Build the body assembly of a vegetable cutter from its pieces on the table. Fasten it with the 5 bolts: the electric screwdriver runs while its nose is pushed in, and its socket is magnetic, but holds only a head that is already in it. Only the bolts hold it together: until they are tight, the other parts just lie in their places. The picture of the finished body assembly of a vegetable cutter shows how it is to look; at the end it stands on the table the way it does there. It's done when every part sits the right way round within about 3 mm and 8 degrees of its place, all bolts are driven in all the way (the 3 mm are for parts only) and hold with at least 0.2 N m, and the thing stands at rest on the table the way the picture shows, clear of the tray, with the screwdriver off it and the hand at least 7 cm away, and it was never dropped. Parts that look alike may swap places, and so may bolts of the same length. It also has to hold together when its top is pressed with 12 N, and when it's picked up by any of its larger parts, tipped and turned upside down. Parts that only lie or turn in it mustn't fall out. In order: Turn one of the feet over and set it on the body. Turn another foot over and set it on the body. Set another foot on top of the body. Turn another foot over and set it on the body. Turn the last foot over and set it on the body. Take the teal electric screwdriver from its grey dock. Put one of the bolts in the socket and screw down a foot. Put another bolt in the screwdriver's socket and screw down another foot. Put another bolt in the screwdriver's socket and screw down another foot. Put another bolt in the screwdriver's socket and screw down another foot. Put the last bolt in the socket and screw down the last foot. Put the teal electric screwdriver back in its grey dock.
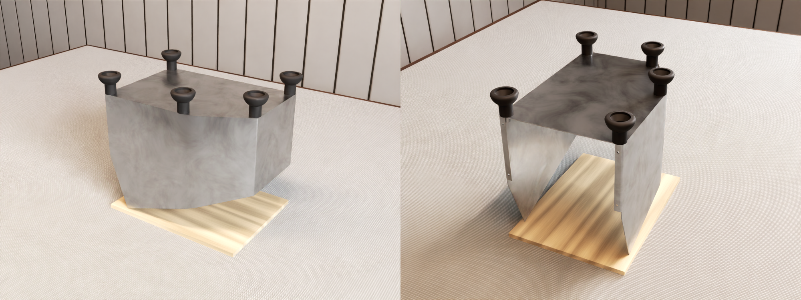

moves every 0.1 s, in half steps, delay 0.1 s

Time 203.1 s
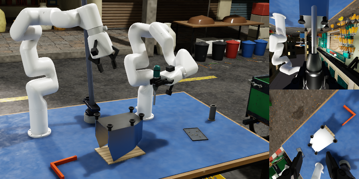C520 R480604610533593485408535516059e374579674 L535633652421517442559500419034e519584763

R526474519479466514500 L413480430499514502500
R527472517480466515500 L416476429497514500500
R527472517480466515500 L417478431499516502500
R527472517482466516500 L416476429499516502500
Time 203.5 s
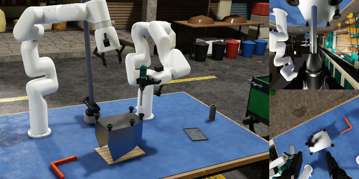C520 R485598614528594478404526489059e379578670 L517629639414516451550500413034e523582757

R527472517482468516500 L417478434500514500500
R527474517483468517500 L421480436500512500500
R525478517483468517500 L428482442499512502500
R520486513485472516500 L448486456499508502500
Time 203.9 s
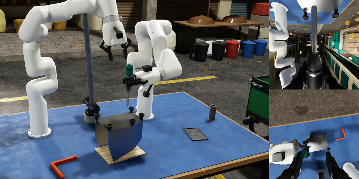C520 R492592617522593472408510461059e387578665 L498625624409516462539501408034e528578743

R517502511487478513500 L470490471499504502500
R512516504 L487494484
R503520503
R499516502500500500500
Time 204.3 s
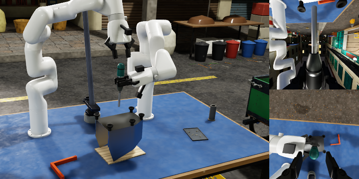C520 R495592619519593467414500449059e389578664 L491624619408516465535501406034e529578739

hold
hold
hold
hold
hold
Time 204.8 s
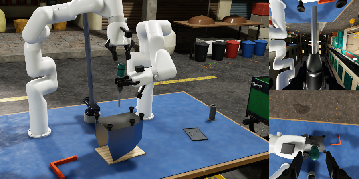C520 R494594619519593467414500449059e388578665 L492624619408515465536500407034e529578739

L500498500
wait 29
R500506500
R500516500
R501534498
R500550497
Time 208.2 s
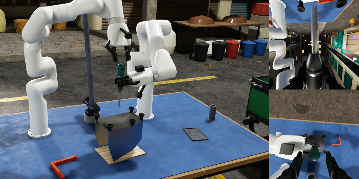C520 R495596619519593467414500449059e388578665 L492624619408515465536500407034e529578739

R500562497
R500562500
R499550502
R499532502
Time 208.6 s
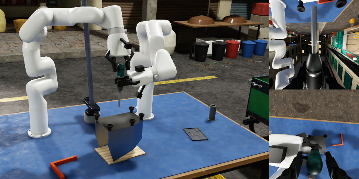C520 R495609619519593468414500449059e384578667 L492624619408515465536500407034e529578739

R500512500
R500508500
R500500500
R500500500500500500460
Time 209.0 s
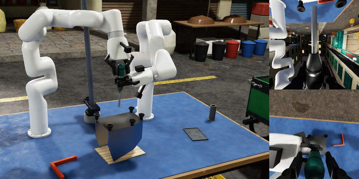C520 R494612619519593467414500449059e383578668 L492624619408515465536500407034e529578739

R500500500500500500460
R500500500500500500460
R500500500500500500460
R500498500500500500460
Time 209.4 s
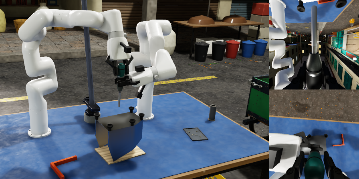C520 R495612619519593467414500449039e383578668 L492624619408515465536500407034e529578739

R500500500500500500461
hold
hold
hold
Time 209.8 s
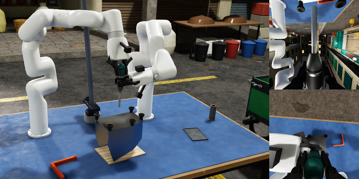C520 R494612619519593467414500450035e383578668 L492624619408515465536500407034e529578739

hold
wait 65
L498500499500500500524
hold
hold
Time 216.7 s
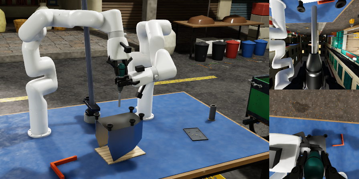C520 R494612619519593467414500449035e383578668 L492624619408516465536500407034e529578739

hold
hold
hold
hold
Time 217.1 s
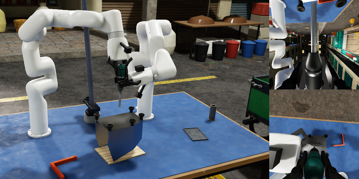C520 R495612619519593468414500449035e383578668 L491623619408515465536500407058e529578739

hold
L507500503
L519496508
L544490515
L568486524
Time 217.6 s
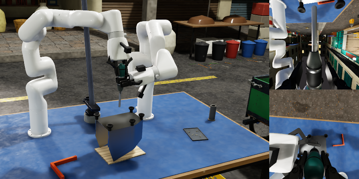C520 R495612619519593468414500449035e383578668 L494623620408515465536500407058e529578740

L583494531492502491460
L576514533481506479460
L565532531471510469460
L557542531466512465462
